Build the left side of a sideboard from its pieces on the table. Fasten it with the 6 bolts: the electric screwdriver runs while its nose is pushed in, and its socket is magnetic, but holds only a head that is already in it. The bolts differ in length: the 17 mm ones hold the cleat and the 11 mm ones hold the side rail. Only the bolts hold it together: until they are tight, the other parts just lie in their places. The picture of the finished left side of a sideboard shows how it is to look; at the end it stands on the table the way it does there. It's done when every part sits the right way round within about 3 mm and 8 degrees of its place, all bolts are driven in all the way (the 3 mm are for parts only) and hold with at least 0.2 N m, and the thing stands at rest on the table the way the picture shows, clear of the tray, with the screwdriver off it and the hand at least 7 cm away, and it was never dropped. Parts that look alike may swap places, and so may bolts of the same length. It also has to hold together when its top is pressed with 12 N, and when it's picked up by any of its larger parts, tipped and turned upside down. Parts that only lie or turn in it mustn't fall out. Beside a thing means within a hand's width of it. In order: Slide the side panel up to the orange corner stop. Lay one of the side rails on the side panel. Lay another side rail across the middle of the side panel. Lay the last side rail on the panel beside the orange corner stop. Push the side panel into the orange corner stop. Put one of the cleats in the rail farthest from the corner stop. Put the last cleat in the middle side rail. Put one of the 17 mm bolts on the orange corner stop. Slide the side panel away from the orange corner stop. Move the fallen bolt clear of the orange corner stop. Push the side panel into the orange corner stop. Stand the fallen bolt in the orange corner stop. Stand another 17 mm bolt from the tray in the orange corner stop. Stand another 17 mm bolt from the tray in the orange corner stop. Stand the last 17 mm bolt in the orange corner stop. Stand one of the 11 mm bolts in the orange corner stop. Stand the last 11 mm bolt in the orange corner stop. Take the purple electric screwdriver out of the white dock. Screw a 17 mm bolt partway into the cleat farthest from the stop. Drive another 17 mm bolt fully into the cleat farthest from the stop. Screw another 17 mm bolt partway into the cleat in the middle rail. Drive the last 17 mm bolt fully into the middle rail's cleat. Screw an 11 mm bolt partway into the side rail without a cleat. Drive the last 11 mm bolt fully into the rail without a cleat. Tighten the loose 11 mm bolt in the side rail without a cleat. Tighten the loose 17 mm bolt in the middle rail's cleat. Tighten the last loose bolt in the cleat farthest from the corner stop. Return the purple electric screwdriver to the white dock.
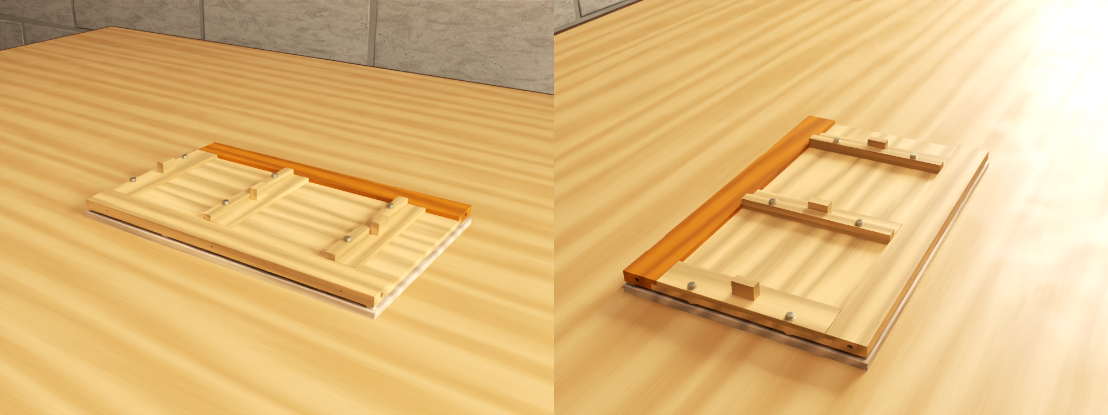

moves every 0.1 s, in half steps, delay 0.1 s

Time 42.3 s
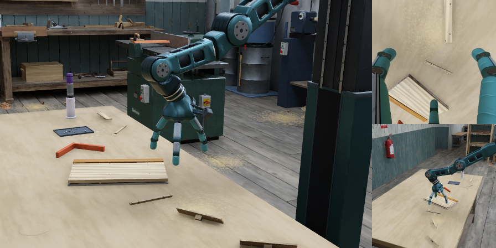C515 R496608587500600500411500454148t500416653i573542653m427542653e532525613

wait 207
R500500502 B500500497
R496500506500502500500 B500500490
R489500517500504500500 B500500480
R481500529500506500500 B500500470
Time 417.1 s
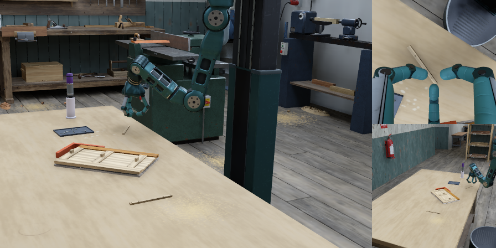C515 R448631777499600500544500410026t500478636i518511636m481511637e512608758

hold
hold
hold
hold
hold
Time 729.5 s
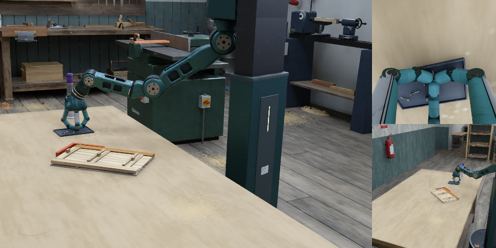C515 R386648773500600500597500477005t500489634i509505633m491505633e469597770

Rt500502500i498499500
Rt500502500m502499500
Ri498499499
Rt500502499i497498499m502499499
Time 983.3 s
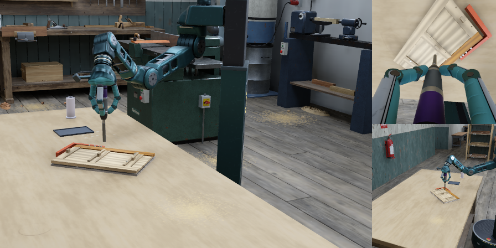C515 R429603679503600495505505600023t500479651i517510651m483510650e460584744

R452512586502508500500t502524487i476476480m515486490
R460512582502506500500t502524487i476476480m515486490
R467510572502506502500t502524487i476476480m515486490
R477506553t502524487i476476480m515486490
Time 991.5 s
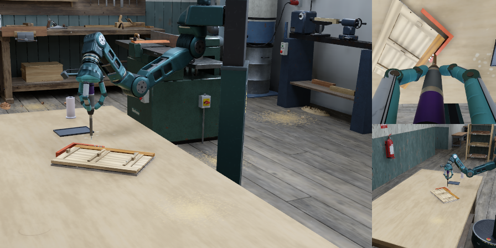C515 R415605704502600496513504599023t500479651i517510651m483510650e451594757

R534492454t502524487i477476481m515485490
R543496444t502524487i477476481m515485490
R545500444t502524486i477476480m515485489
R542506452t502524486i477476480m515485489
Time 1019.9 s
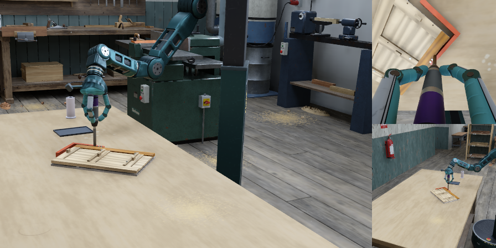C515 R418616704501600496513504599023t500479651i517510650m483510650e465577768

R502500502t502523488i477476481m513483490
R502488500t502523488i477476481m513483490
R502474500t502523488i477476481m513483490
R502460500t502524487i477476481m513483490
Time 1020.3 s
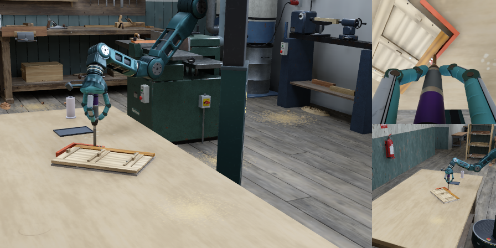C515 R418615704501600496513503599023t500479651i517510651m483510650e465577768

R504454504t502525486i477477480m513483489
R508460504t502525486i477476480m513483489
R508472504t502524487i477476481m513483490
R506486502t502524487i477477481m513483490
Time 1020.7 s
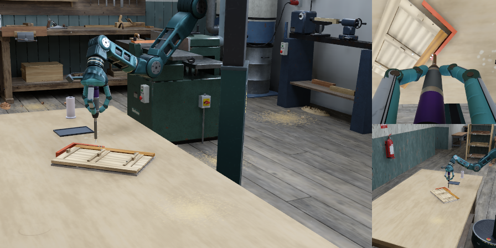C515 R419607704501600496513504599023t500479651i517510651m483510650e464575767

Rt502524487i477477481m513483490
Rt502524487i477477481m513483490
Rt502524487i477477481m513483490
Rt502524487i477477481m513483490
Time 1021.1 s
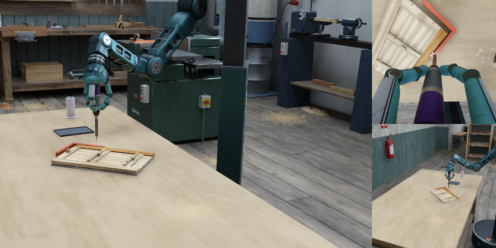C515 R420606705502600496513503599023t500479651i517510651m483510650e464575767

Rt502524487i477477481m513483490
Rt502524487i477477481m513483490
Rt502524487i477477481m513483490
Rt502524487i477477481m513483490
Rt502524487i477477481m513483490
Rt502524487i477477481m513483490
Rt502524487i477477481m513483490
Rt502524487i477477481m513483490
Rt502524487i477477481m513483490
R500496500t502524487i477477481m513483490
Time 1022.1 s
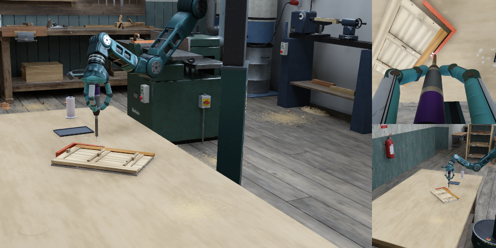C515 R420606705502600496513503599023t500479651i517510651m483510650e464575767

R498488500t502524487i477477481m513483490
R498474498t502524487i477477481m513483490
R498456498t502524487i477477481m513483490
R498440498t502524487i477477481m513483490
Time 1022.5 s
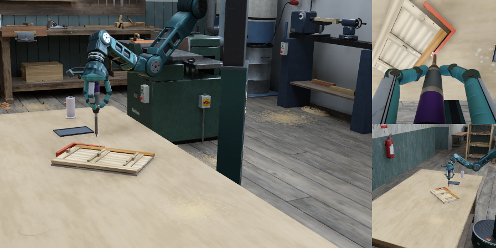C515 R420602704502600497513503599023t500479651i517510651m483510650e463574766

R498424498t502524487i477477481m513483490
R500416500t502525487i477477481m513483490
R502420502t502525487i477477481m513483490
R502432504t502524487i477477481m513483490
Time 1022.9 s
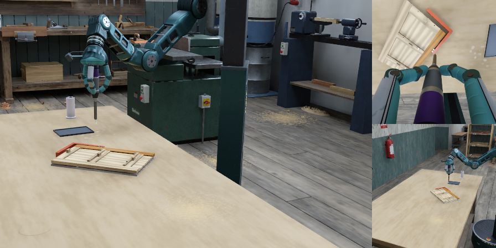C515 R419587704501600496513504599023t500479651i517510651m483510650e460568762

R502452504t502523487i477477481m513483490
R502470502t502524487i477477481m513483490
R502486502t502524487i477477481m513483490
Rt502524487i477477481m513483490
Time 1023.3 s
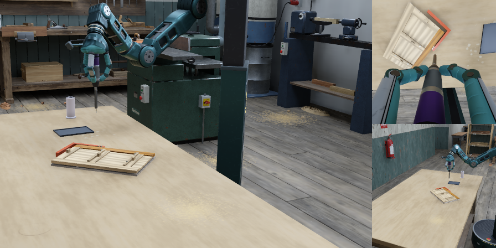C515 R420578705502600496513503599023t500479651i517510651m483510650e457564760

Rt502524487i477477481m513483490
Rt502524487i477477481m513483490
Rt502524487i477477481m513483490
Rt502524487i477477481m513483490
R498498502t502524487i477477481m513483490 B500500495
R491498510500502500500t502524487i477477481m513483490 B500500486
R479498523500506500500t502524487i477477481m513483490 B500500474
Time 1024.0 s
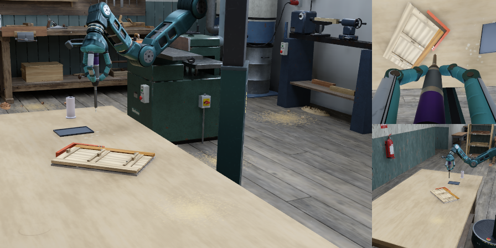C515 R419578706502600497514503599023t500479651i517510651m483510650e457563760

R472498535500508500500t502524487i477477481m513483490 B500500463
R468498542500510500500t502524487i477477481m513483490 B500500454
R472498541498510500500t502524487i477477481m513483490 B500500446
R476498539500510500500t502524487i477477481m513483490 B500500438
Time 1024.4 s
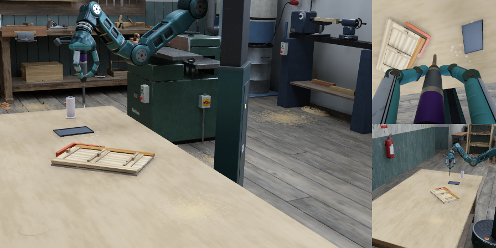C515 R403578726501600496531503595023t500479651i517510651m483510650e450564770

R482498535500508500500t502524487i477477481m513483490 B500500431
R484496533500506500500t502524487i477477481m513483490 B500500425
R489498531500506500500t502524487i477477481m513483490 B500500422
R493498526t502524487i477477481m513483490 B500500419
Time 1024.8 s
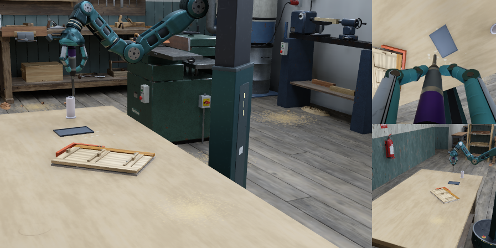C515 R386578760500600496554503584023t500479651i517510651m483510650e444564791

R497498520500504502500t502524487i477477481m513483490 B500500417
R499496514t502524487i477477481m513483490 B500500417
R500498506500502500500t502524487i477477481m513483490 B500500417
R502498498t502524487i477477481m513483490 B500500421
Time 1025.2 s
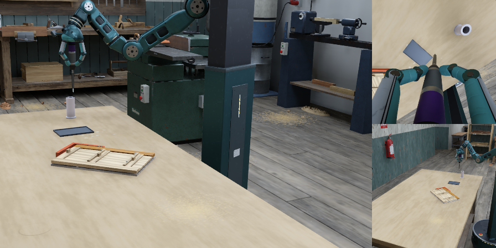C515 R379578799498600496574504567023t500479651i517510651m483510650e442565813

R502498492500498500500t502524486i477477481m513483490 B500500425
R499496484t502524486i477477481m513483490 B500500431
R499498478500496500500t502524487i477477481m513483490 B500500436
R497498472500494500500t502524487i477477481m513483490 B500500444
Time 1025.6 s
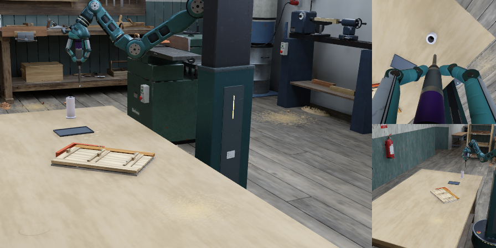C515 R381578829498600496586504550023t500479651i517510651m483510650e446565831

R496498466500494500500t502524487i477477481m513483490 B500500453
R494496460500492500500t502524487i477477481m513483490 B500500463
R492498456502492500500t502524487i477477481m513483490 B500500473
R490498454502490500500t502524487i477477481m513483490 B500500483
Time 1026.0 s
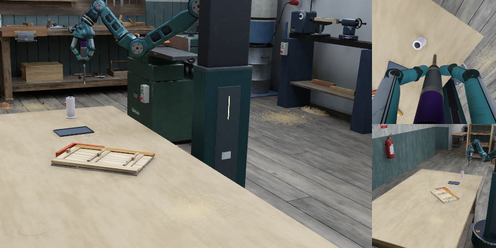C515 R383578841498600497590503543023t500479651i517510651m483510650e449564839

R490498450500490500500t502524487i477477481m513483490
R490496452500490502500t502524487i477477481m513483490
R492498462500494502500t502524487i477477481m513483490
R497498476500496500500t502524487i477477481m513483490
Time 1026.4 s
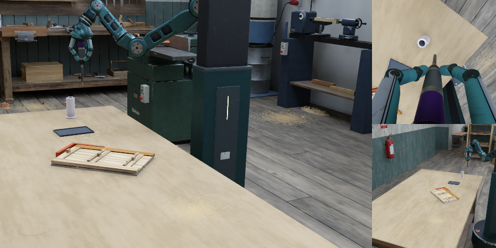C515 R382578834498600497588503548023t500479651i517510651m483510650e448563836

R500498490t502524487i477477481m513483490
Rt502524487i477477481m513483490
Rt502524487i477477481m513483490
Rt502524487i477477481m513483490
Rt502524487i477477481m513483490
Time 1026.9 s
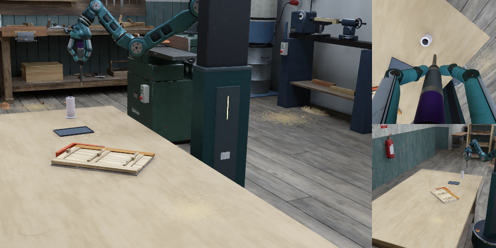C515 R381578832498600497587503549023t500479651i517510651m483510650e448563835

Rt502524487i477477481m513483490
Rt502524487i477477481m513483490
Rt502524487i477477481m513483490 B499500500
Rt502524487i477477481m513483490 B492500500
Rt502524487i477477481m513483490 B479500500
Rt502524487i477477481m513483490 B465500499
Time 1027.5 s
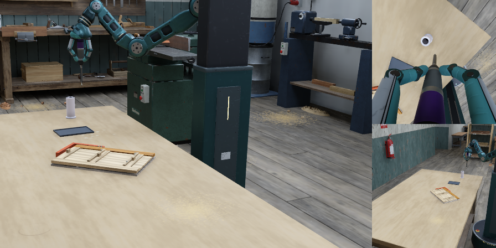C515 R382579831498600497587503549023t500479651i517510651m483510650e448563834

R506494492t502524487i477477481m513483490 B453500499
Rt502524487i477477481m513483490 B444500499
Rt502524487i477477481m513483490 B437500499
Rt502524487i477477481m513483490 B436500499
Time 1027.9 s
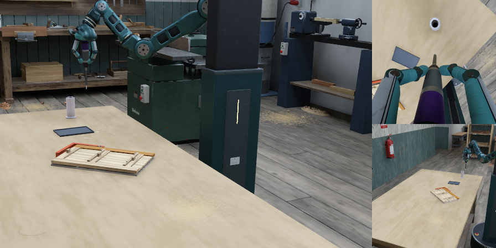C515 R392578812498600497587503549023t500479651i517510651m483510650e457563818

Rt502524487i477477481m513483490 B438500499
Rt502524487i477477481m513483490 B444500499
Rt502524487i477477481m513483490 B452500499
Rt502524487i477477481m513483490 B463500499
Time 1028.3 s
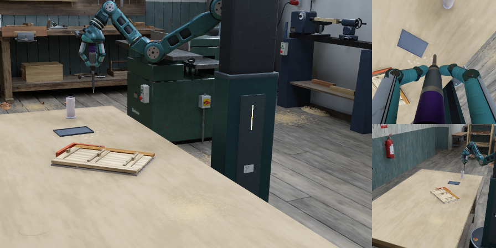C515 R403578790498600497587503548023t500479651i517510651m483510650e469563795

Rt502524487i477477481m513483490 B476500499
Rt502524487i477477481m513483490 B490500500
R496500502t502524487i477477481m513483490 B499500505
R496500492498498500500t502524487i477477481m513483490 B502500512
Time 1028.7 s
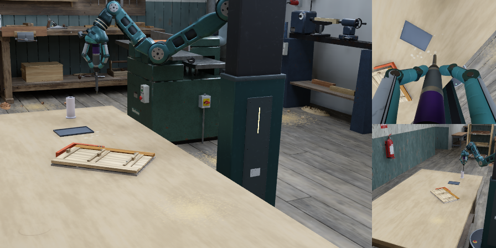C515 R408578782498600497588503548023t500479651i517510651m483510650e474563785

R495498476500494500500t502524486i477477481m513483490 B501500522
R496496462500492500500t502524486i477477481m513483490 B500500530
R498496454500492500500t502524486i477477481m513483490 B500500538
R498498458500494500500t502524487i477477481m513483490 B500500545
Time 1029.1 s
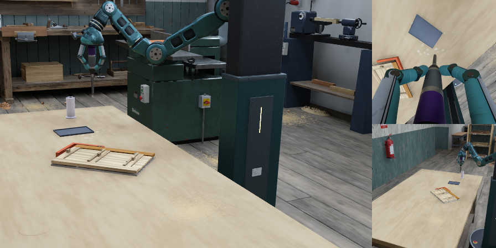C515 R405578768498600496582503557023t500479651i517510651m483510650e472563779

R498498464500494500500t502524487i477477481m513483490 B500500552
R500498468500492500500t502524487i477477481m513483490 B500500559
R504498468500492500500t502524487i477477481m513483490 B500500565
R506498466500494502500t502524487i477477481m513483490 B500500570
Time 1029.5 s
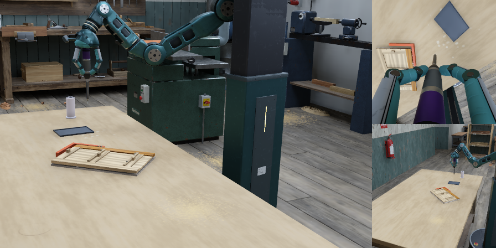C515 R406578737499600496568503573023t500479651i517510651m483510650e469562763

R507498470500496502500t502524487i477477481m513483490 B500500574
R507498476500496500500t502524487i477477481m513483490 B500500578
R507496482500496500500t502524487i477477481m513483490 B500500582
R507496484500496500500t502524486i477477481m513483490 B500500585
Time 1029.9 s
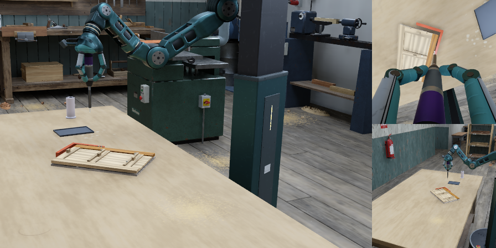C515 R416578699500600496547503588023t500479651i517510651m483510650e471562742

R507496486500496500500t502524486i477477481m513483490 B500500586
R505498490t502524487i477477481m513483490 B500500586
R504498496t502524487i477477481m513483490 B500500586
Rt502524487i477477481m512483490 B500500585
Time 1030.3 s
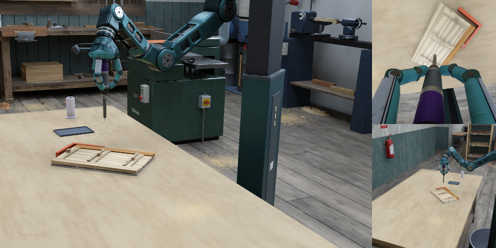C515 R436578665501600497522503597023t500479651i517510651m483510650e478561720

Rt502524486i477477481m512483490 B500500584
R498498506t502524486i477477481m512483490 B500500581
R492498508500502500500t502524486i477477481m512483490 B500500576
R489498511500504500500t502524486i477477481m512483490 B500500572
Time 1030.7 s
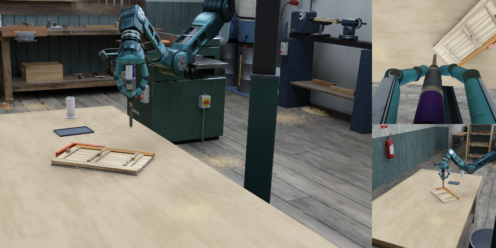C515 R461578640502600497498503600022t500479651i517510651m484510650e489561703

R485496513498504500500t502524487i477477481m512483490 B500500567
R483496515498504500500t502524487i477477481m512483490 B500500562
R479498515500504500500t502524487i477477481m512483490 B500500555
R475498515500506500500t502524487i477477481m512483490 B500500548
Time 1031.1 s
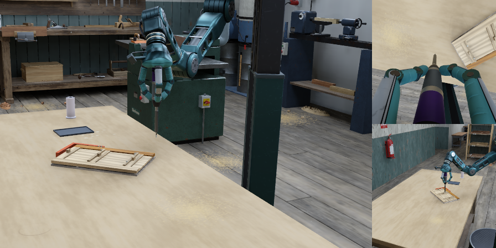C515 R482578627502600497482504598022t500479651i517510651m484510650e499562693

R471498517500506500500t502524487i477477481m512483490 B500500541
R469498518500506500500t502524486i477477481m512483490 B500500533
R469498520500506500500t502524486i477477481m512483490 B500500525
R467498520500508500500t502524487i477477481m512483490 B500500517
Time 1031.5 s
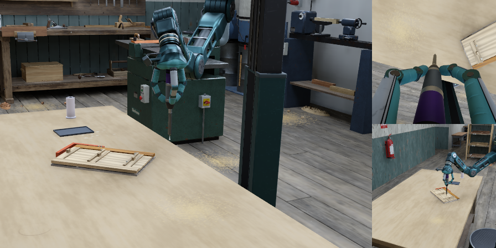C515 R490578622502600497475503597022t500479651i517510651m484510650e504562688

R465498520500508500500t502524487i477477481m512483490 B500500508
R463498518500508500500t502524487i477477481m512483490
R467498516500506500500t502524486i477477481m512483490
R479498511500504500500t502524486i477477481m512483490
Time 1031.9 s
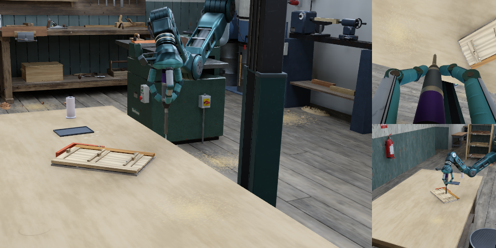C515 R486578625502600497479503598022t500480651i517510651m484510650e503563689

R490498506t502524486i477477481m512483490
R498498504500502500500t502524486i477477481m512483490
Rt502524487i477477481m512483490
Rt502524487i477477481m512483490
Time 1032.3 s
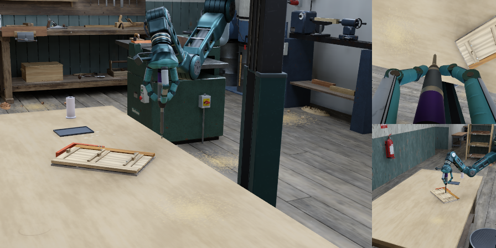C515 R484578626502600497480503598022t500480651i517510651m484510650e501563690

R500496500t502524487i477477481m512483490
Rt502524486i477477481m512483490
Rt502524486i477477481m512483490
Rt502524486i477477481m512483490
R494502504500502500500t502524487i477477481m512483491
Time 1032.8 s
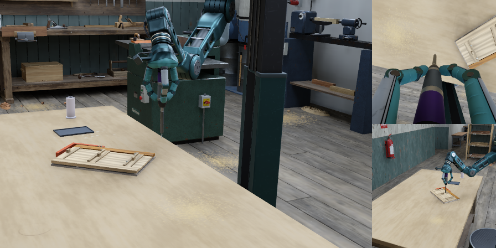C515 R484578626502600497481503598022t500480651i517510651m484510650e501563690

R482506507500504500500t502524487i477477481m512483491
R465514514500506500500t502524487i477477481m512483491
R445520521500510500500t502524486i477477481m512483490
R425528532500516500500t502524486i477477481m512483490
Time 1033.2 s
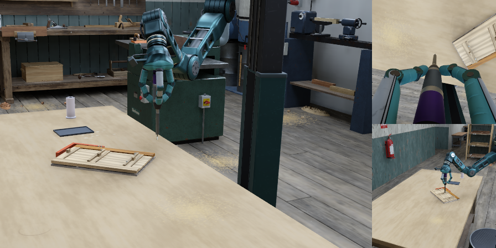C515 R479581628502600497484503599022t500480651i517510651m484510650e500564691

R414534538500518500500t502524486i477477481m512483490
R410538544498520500500t502524486i477477481m512483490
R410536548498520500500t502524487i477477481m512483491
R414536552500520500500t502524487i477477481m512483491
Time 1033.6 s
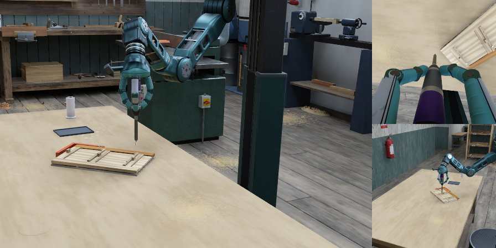C515 R461588636502600496497504600022t500480651i517510651m484510650e493567698

R417536554500520500500t502524486i477477481m512483490
R419536558500518502500t502524486i477477481m512483490
R423534564500518502500t502524486i477477481m512483490
R425534568500520500500t502524486i477477481m512483490
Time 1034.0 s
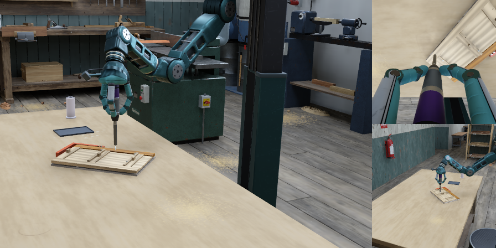C515 R443596647502600496511504599022t500480651i517510651m484509650e486569706

R429532570500520500500t502524486i477477481m512483490
R435532567500518502500t502524487i477477481m512483491
R445530561500516502500t502524487i477477481m512483491
R460524548500512500500t502524487i477477481m512483491
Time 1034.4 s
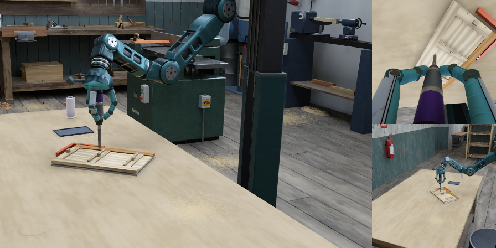C515 R429603661501600496525504597022t500480651i517510651m484509650e482572715

R474516531500510500500t502524486i477477481m512483490
R487508517t502524486i477477481m512483490
R496502506t502524486i477477481m512483490
Rt502524487i477477481m512483491
